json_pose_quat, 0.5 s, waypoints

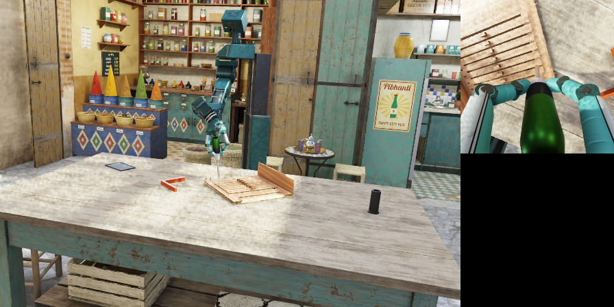R 194 541 172, -10 13 -99, 86 -49 -15, 24, tips 0 -19 151, 18 11 151, -18 10 151. Base. Camera 468 2332 605, -18 -96 -23, -98 17 5
{"arm": {"position": [0.194, 0.541, 0.172], "rotation": [0.081, -0.863, -0.499, 0.009], "gripper": 0.024, "thumb": [0.000, -0.019, 0.151], "index": [0.018, 0.011, 0.151], "middle": [-0.018, 0.010, 0.151]}, "base": [0.000, 0.000, 0.000]}

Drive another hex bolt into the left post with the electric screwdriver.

{"arm": {"position": [0.005, 0.560, 0.187], "rotation": [0.011, -0.815, -0.579, -0.002], "gripper": 0.009, "thumb": [0.001, 0.002, 0.140], "index": [-0.022, 0.000, 0.125], "middle": [0.020, -0.002, 0.124]}}
